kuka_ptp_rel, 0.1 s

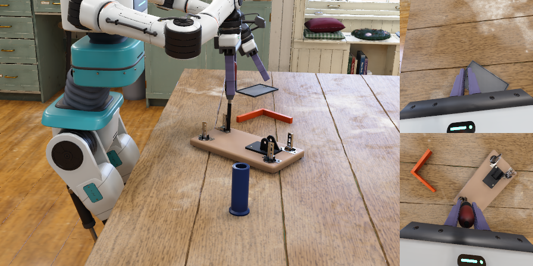R joints 80 30 -76 108 -99 102 80, 433 -107 161, 6 -2 -100, -9 -100 2, 33. L joints 46 73 -60 93 -117 51 -152, 548 463 46, 50 2 -87, 6 -100 1, 11. Torso joints 341. Base. Camera 485 -1639 619, -9 93 -36, 100 10 1

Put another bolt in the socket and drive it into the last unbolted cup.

R: PTP_REL {A1 -0.04, A2 0.20, A3 0.03, A4 0.40, A5 0.04, A6 0.03, A7 0.20}
R: GRIP(0.0)
L: PTP_REL {A1 -0.01, A2 0.03, A3 0.00, A4 0.05, A5 -0.01, A6 -0.01, A7 0.03}
